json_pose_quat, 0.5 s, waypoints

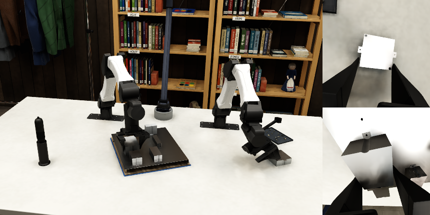R 437 -80 50, 22 10 -97, -42 91 0, 69. L 368 517 42, -16 48 -86, 91 41 6, 75. Camera 1689 208 791, -91 -12 -40, -14 99 2
{"right": {"position": [0.437, -0.080, 0.050], "rotation": [0.121, -0.216, 0.969, 0.025], "gripper": 0.069}, "left": {"position": [0.368, 0.517, 0.042], "rotation": [0.204, -0.515, -0.816, -0.166], "gripper": 0.075}}

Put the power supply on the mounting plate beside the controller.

{"right": {"position": [0.437, -0.080, 0.051]}, "left": {"position": [0.363, 0.532, 0.018], "rotation": [0.221, -0.506, -0.823, -0.137]}}
